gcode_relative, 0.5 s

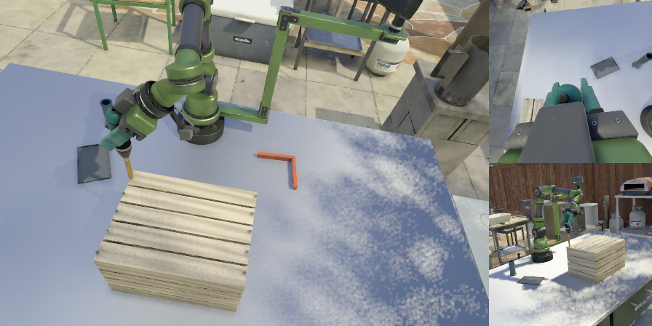R 399 -103 343, 12 -69 -71, -98 -17 0, 39. Camera 820 168 840, -64 1 -77, -13 98 12

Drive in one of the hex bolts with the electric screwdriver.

G91 G1 X-0.5 Y-0.3 Z-7.4 A0.0 B0.0 C0.0 S29.1
